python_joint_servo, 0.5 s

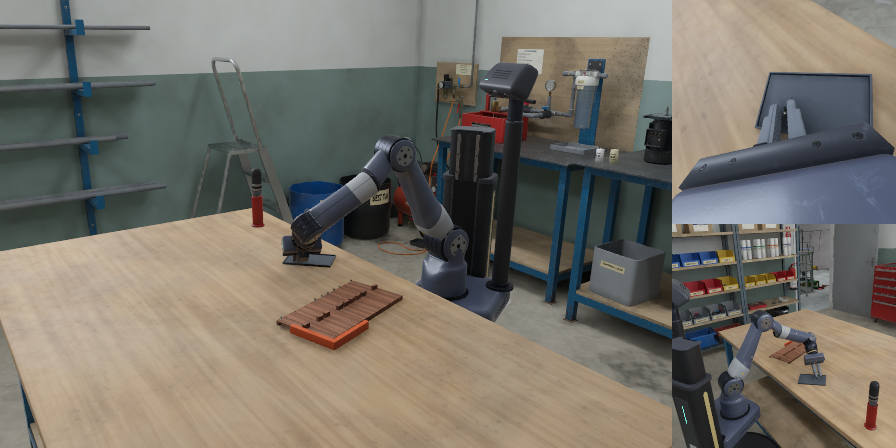R joints 31 40 77 -47 86 122, 357 -368 20, -58 -50 -65, -65 76 -1, 12. Torso joints 247. Base. Camera 1806 550 660, -84 -46 -30, -48 88 0
arm.servo_j([0.542, 0.693, 1.343, -0.816, 1.494, 2.136])
arm.gripper.move(0.012)
torso.move(0.247)
base.move(0.000, 0.000, 0.000)

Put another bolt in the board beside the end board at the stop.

arm.servo_j([0.543, 0.695, 1.342, -0.817, 1.494, 2.135])
arm.gripper.move(0.005)
